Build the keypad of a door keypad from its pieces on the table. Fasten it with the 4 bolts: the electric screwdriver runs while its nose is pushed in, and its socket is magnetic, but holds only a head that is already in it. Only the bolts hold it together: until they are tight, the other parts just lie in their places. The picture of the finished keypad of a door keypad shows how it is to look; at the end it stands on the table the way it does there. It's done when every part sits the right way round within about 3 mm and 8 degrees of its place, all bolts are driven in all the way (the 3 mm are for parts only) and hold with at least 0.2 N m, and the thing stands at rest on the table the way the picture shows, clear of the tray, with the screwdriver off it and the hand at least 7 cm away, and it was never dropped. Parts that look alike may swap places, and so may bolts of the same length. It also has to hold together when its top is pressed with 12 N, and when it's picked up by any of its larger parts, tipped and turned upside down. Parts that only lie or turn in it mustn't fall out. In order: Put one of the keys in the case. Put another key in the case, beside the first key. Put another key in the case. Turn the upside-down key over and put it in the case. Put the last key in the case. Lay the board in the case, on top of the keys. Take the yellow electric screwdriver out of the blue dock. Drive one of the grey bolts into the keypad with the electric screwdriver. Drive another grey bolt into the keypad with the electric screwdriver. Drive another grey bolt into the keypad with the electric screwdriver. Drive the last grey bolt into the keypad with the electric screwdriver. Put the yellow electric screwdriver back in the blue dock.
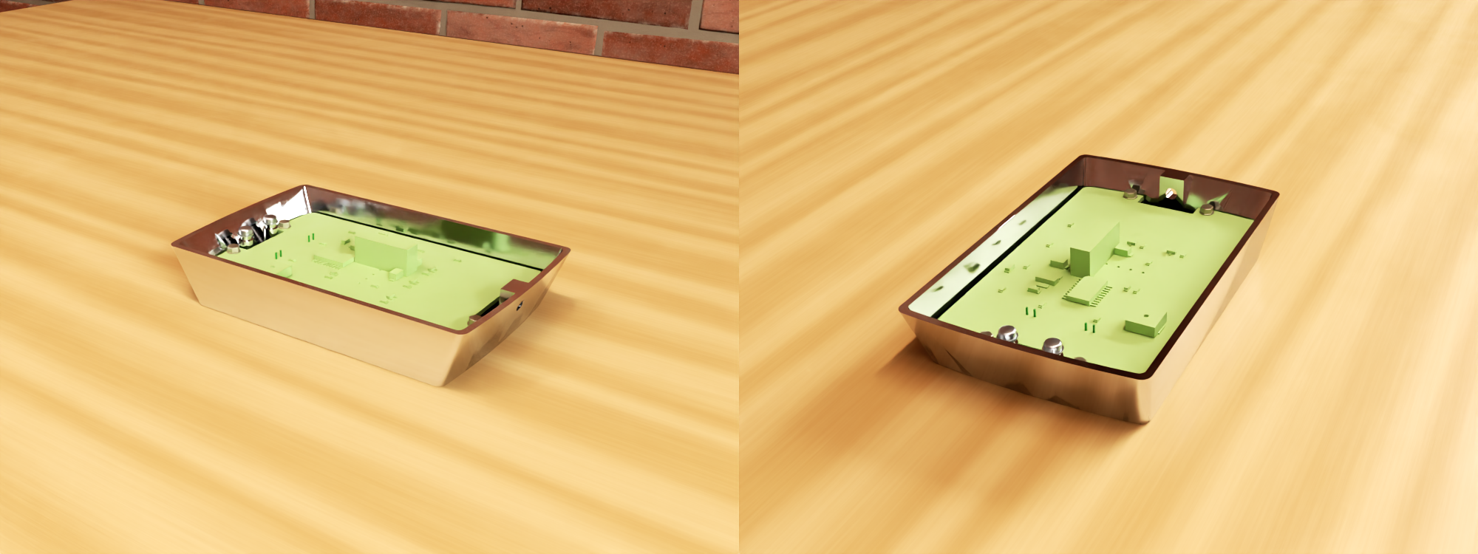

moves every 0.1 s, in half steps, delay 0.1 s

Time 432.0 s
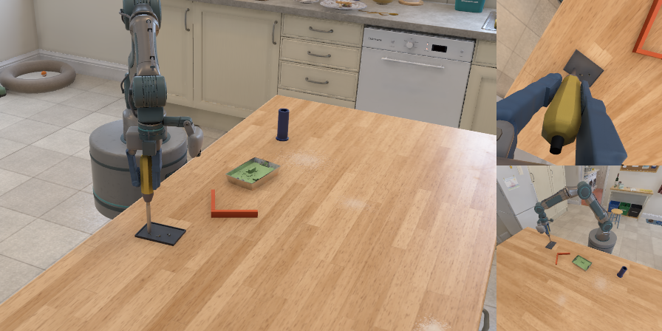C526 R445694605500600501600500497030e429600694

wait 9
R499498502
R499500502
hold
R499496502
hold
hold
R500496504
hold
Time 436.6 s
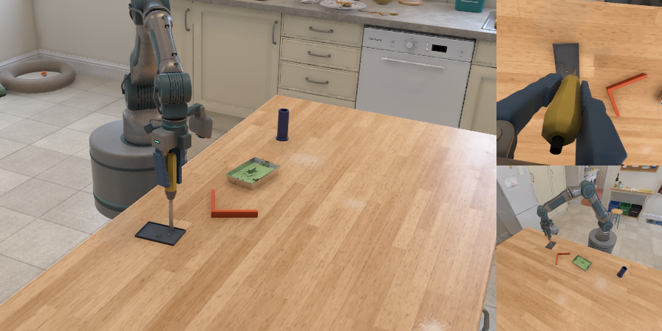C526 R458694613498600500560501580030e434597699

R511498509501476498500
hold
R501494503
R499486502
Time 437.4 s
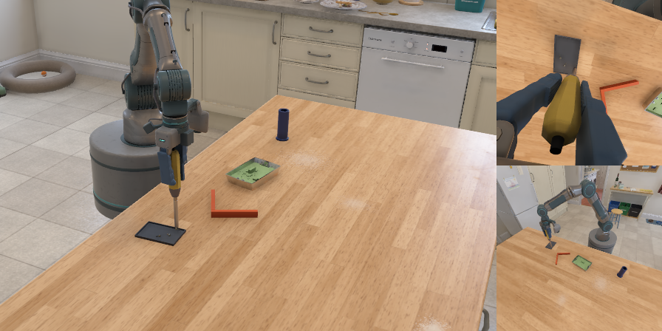C526 R459692614503600501547498588030e433596700

R437502503501522456500
R435504506504522453500
R439510507504522453500
R444518507504520453500
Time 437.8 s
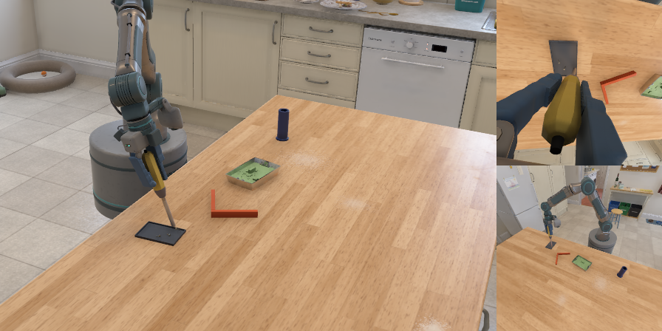C526 R448693614533594501556480580030e421595701

R446524507502516452500
R447528505503512450500
R447532505504510448500
R448536503506508449500
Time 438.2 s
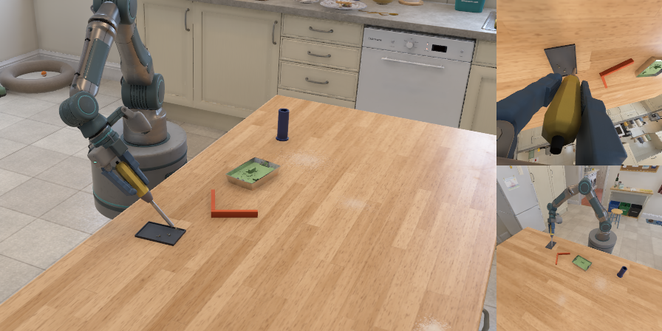C526 R436699615563577498554458573030e408598696

R454540502506506449500
R461544502506506449500
R472542504505506454500
R481532504505504465500
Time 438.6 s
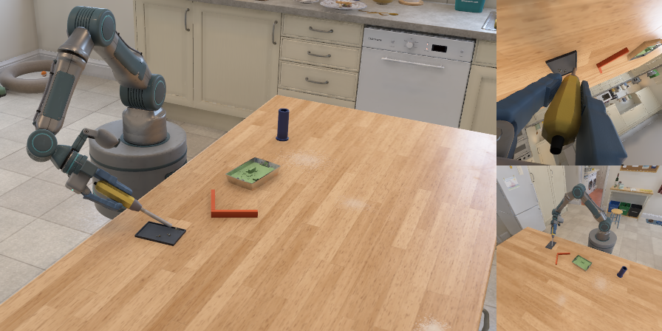C526 R427708614587549497537437568030e393612683

R491518504504502479500
hold
R498498503
hold
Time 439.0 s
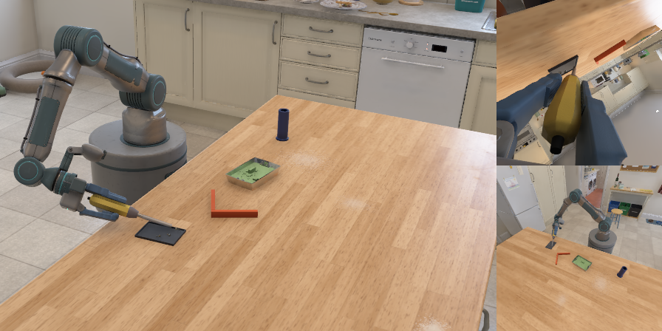C526 R424713615594533497527429565030e387622677

hold
R499496502498500499500
hold
hold
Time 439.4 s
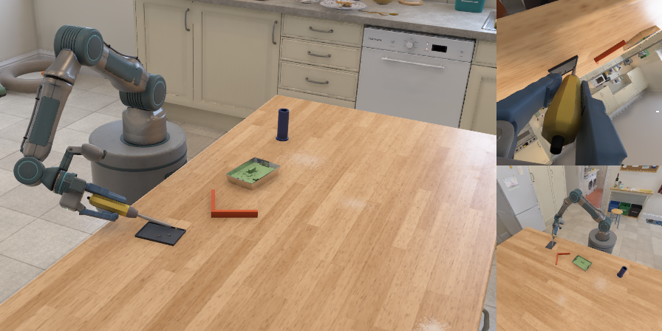C526 R424713615594533497527430566030e387622678

R501498503
R503502502
R503504502
R504504505
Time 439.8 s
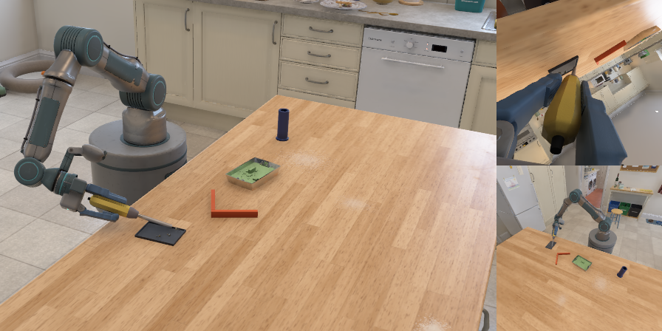C526 R425713615594533496527430566030e387622677

R506504506
R507502507
R507500504
R508498503
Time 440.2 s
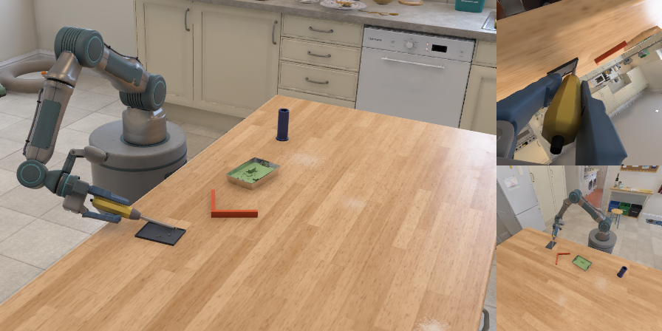C526 R426715615595532496527430566030e387623677

R509498501
R510498499
R512498500
R513498498
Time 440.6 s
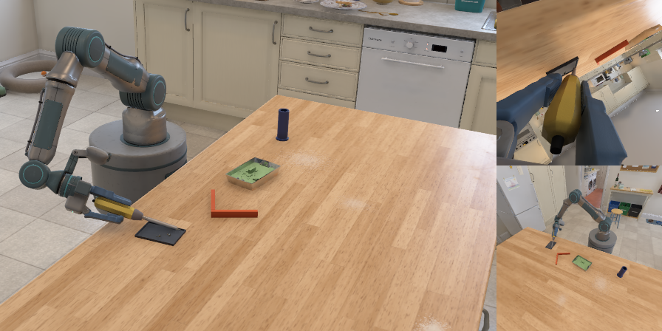C526 R428715615595532496527430566030e388623677

R512498500
hold
R502498504
hold
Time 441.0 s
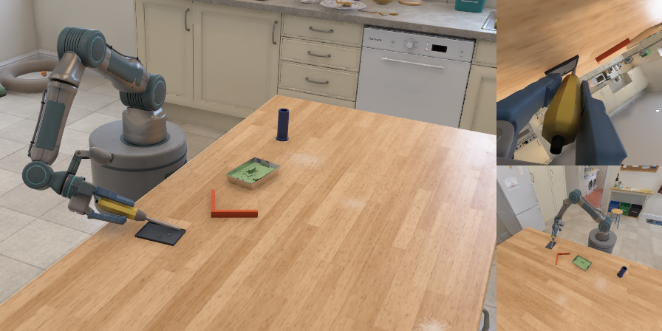C526 R430715614595532495527430566030e389623676

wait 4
R501496503
R502496501
R504496500
R506496499
R504496500
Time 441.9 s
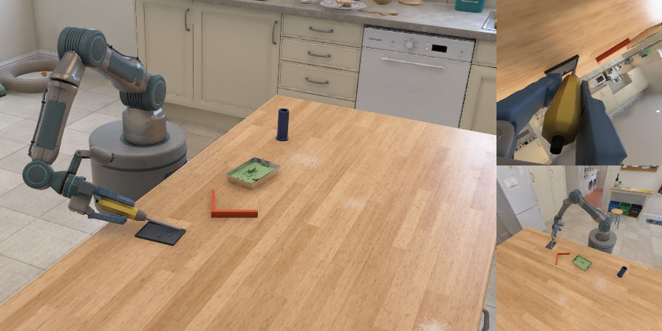C526 R430715614595532496527430566030e390622676

R506498501
R508498503
R509500501
R509500501
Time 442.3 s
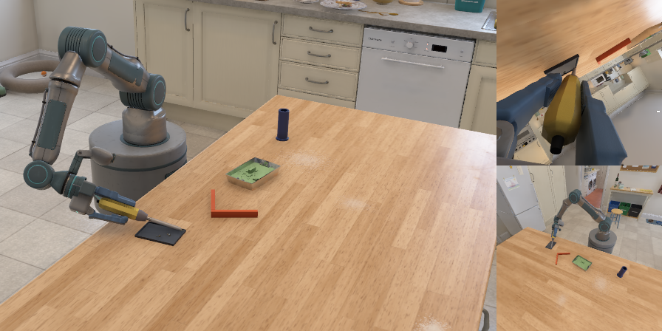C526 R431715614594533496527430566030e390622676

R512500500
hold
R511502502
hold
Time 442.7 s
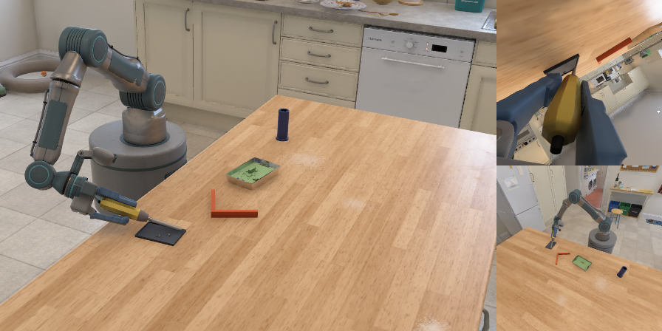C526 R432715613594533496527430566030e391622676

hold
hold
hold
hold
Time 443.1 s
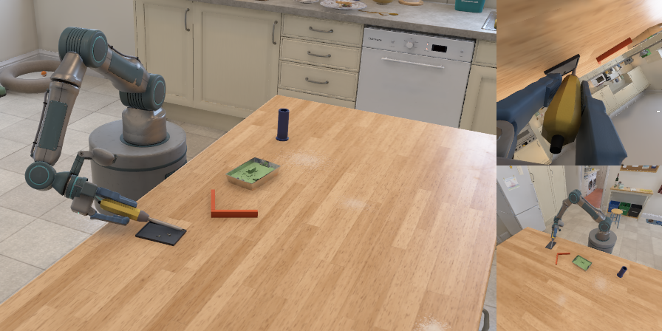C526 R432715614595532496527430566030e391622676

hold
hold
R508498503
hold
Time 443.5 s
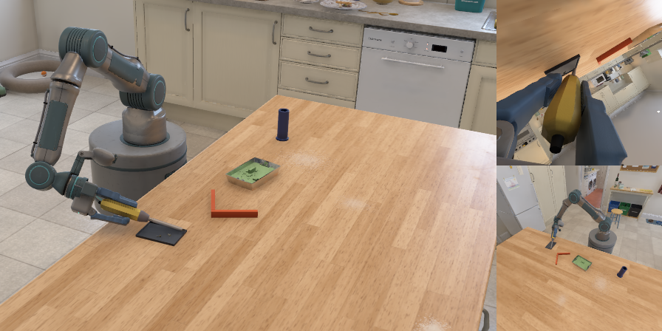C526 R432715614595532496527430566030e391622676

hold
hold
hold
hold
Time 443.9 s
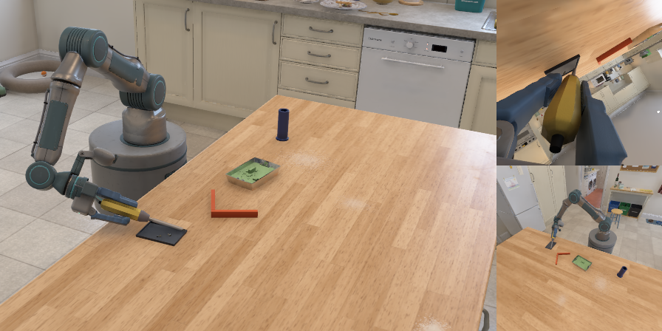C526 R432715613594533496527430566030e391622676

R503498502
R502494501
R502484501500498504500
R503466502500498514500
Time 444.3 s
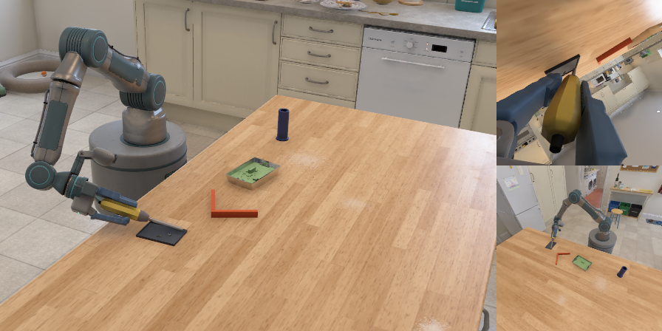C526 R432715613594533496527430566030e391622676

R509446501501500529500
R520430498501500543500
R533426492502500553500
R542432486503498556500
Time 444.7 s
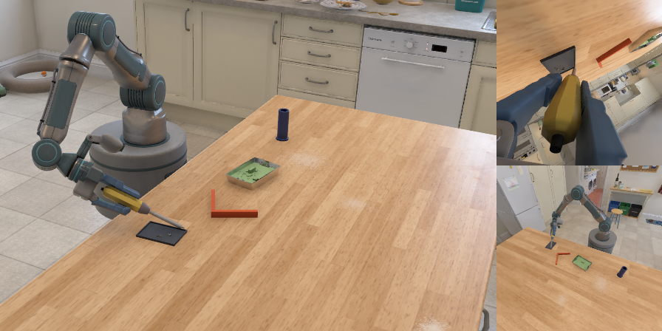C526 R434706613586550497540436565030e397610684

R547444482503498556500
R550452480502500558500
R557456481500500557500
R561462481501500555500
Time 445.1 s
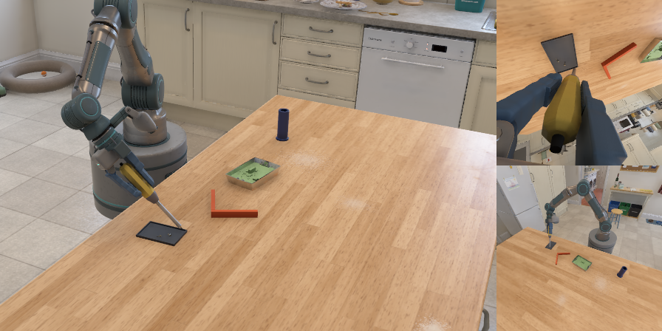C526 R444695610558581499563456564030e413599695

R562470480501500555500
R563478478503500556500
R559484480502500550500
R547490485501500540500
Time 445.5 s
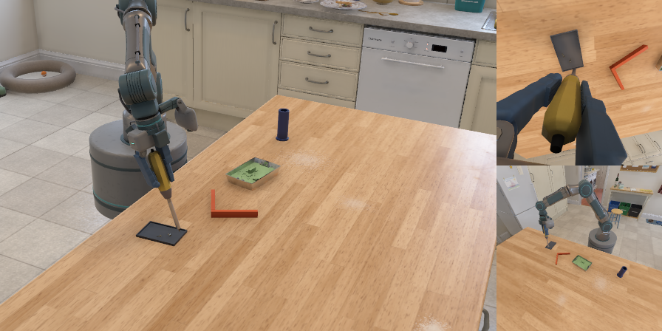C526 R456689605520598500575484564030e428599695

R529494492500500526500
R511494497500500512500
hold
hold
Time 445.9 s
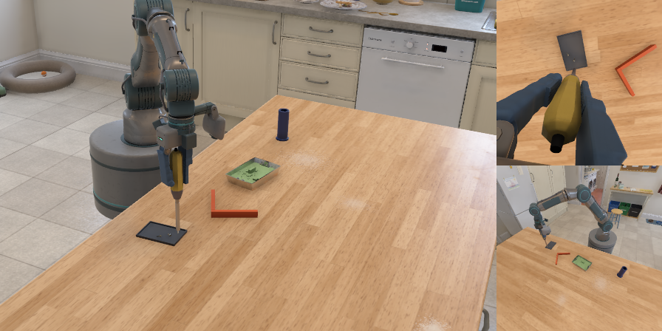C526 R464688603499600500577501564030e437603692

hold
hold
hold
hold
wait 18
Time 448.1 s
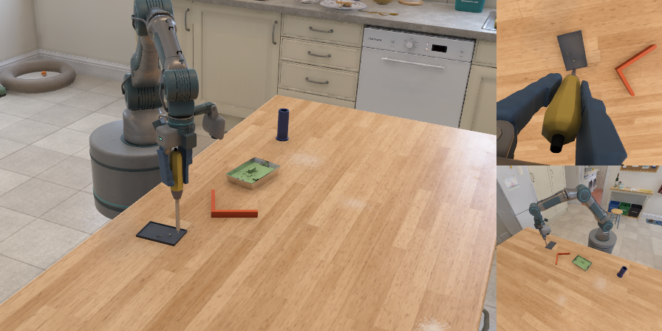C526 R464688603499600500577500564030e437603692

hold
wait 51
R500486504
R503476511
R515470528
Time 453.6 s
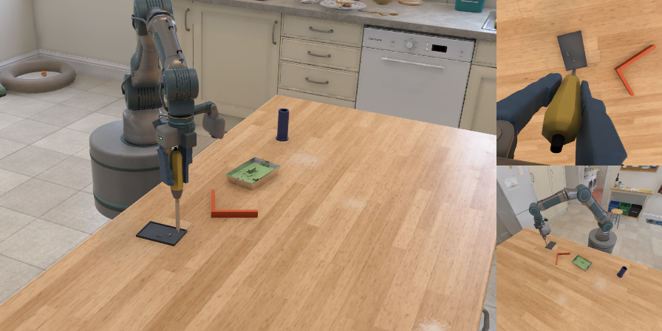C526 R464687603499600500577500564030e437603692

R530470547500498500500
R544478570
R551486584502496501500
R558492593
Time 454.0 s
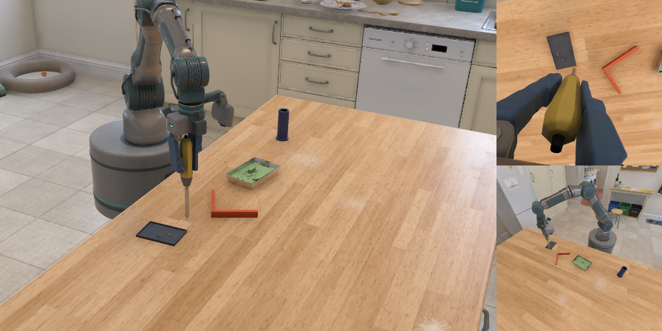C526 R471683614499600500576500565030e438598699

R561494592502496501500
R561496592
R559496594500496500500
R559494594
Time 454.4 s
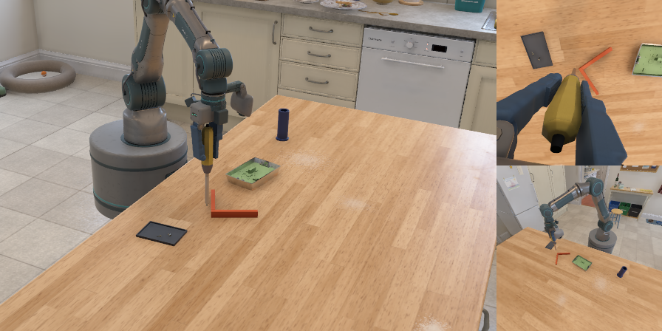C526 R483683632498600500575501566030e440592711

R558494595501496498500
R558494593503496499500
R558494593
R558494595502498501500
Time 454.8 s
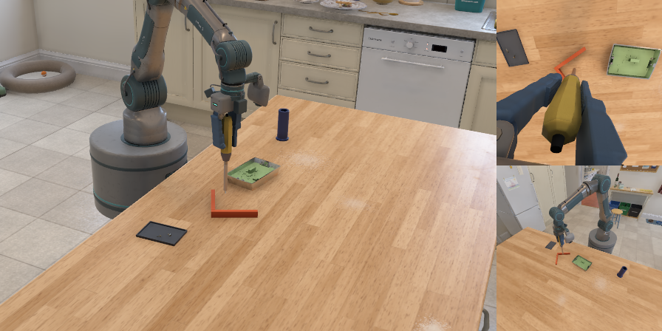C526 R495683651498600501573501568030e441588722

R558496595500496500500
R555498586501496498500
R548500575
R532504551
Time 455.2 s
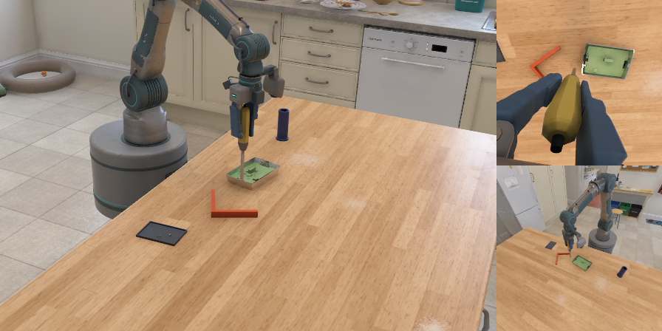C526 R507683670498600501571501570030e443585730

R519504531
hold
hold
R499496502
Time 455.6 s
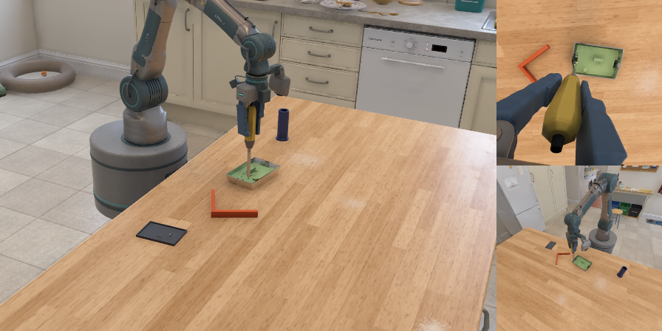C526 R510684675498600501571500570030e444585732

hold
hold
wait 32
R495498504
R493504507
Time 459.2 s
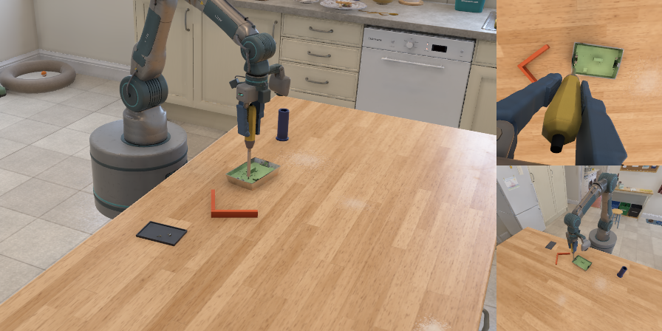C526 R510685675499600501571500570030e444585732

R491510511
R493512512
R495510508
R500506504
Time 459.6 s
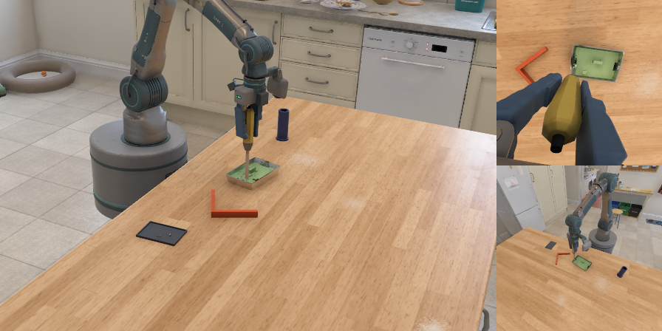C526 R509687677499600501571500570030e443585733

R501504503
R501502503
R499500502
R497500501
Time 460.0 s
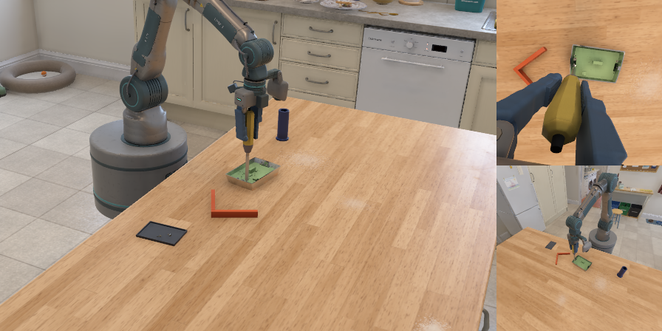C526 R509689677498600501571500570030e444585732

R497502501
hold
R499502502
hold
hold
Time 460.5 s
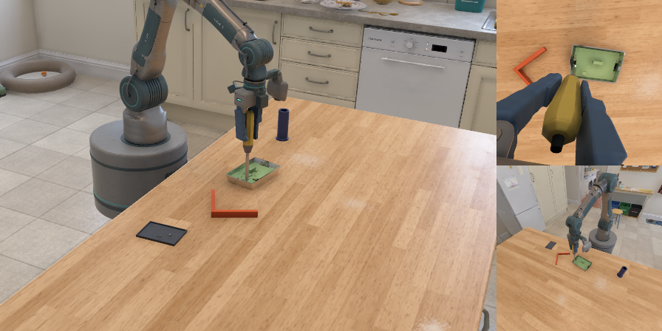C526 R509689677499600501571500570030e444585732

hold
hold
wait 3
R499498502
R499494502
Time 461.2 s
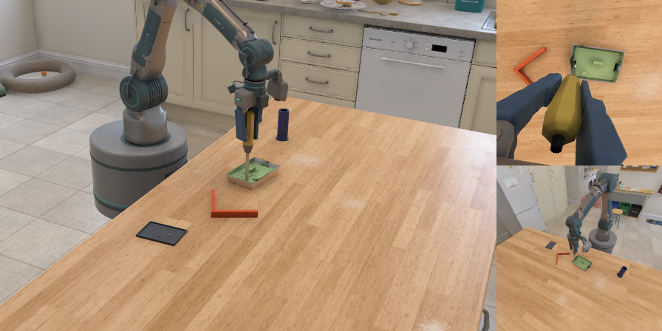C526 R509689677498600501571500570030e444585732

hold
R498496503500498500500
hold
hold
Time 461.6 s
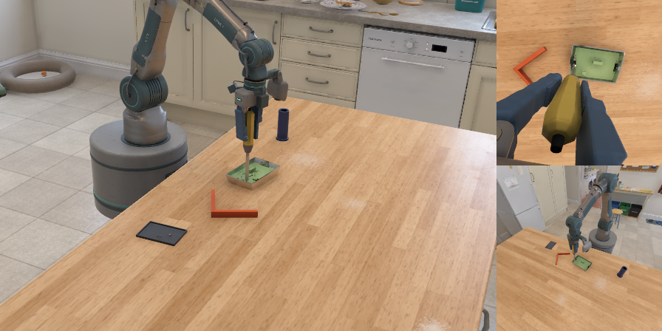C526 R509689677498600501571500571030e444585732

R497498501
R496498500
R498498499
hold
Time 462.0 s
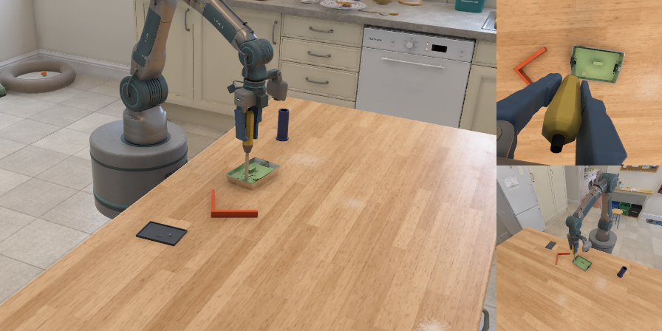C526 R509689677498600502571500571030e444585732

R502498501
hold
R501498503
R500498504
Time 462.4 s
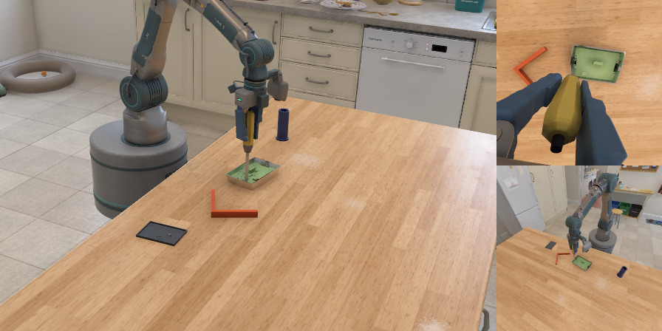C526 R509689677498600502571500571030e444585732

R497496505
R495498504
R494498501
R497496498
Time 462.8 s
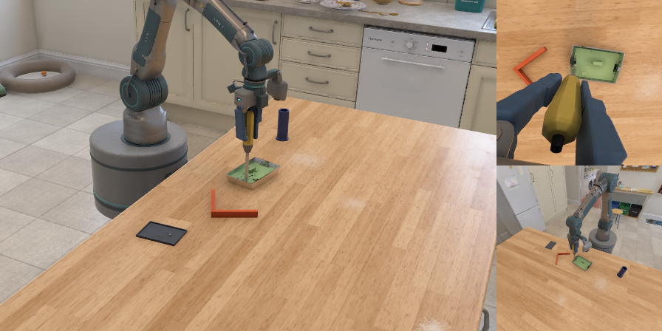C526 R509689677499600501571500571030e444585733

R498498499
R502498501
hold
R501494503
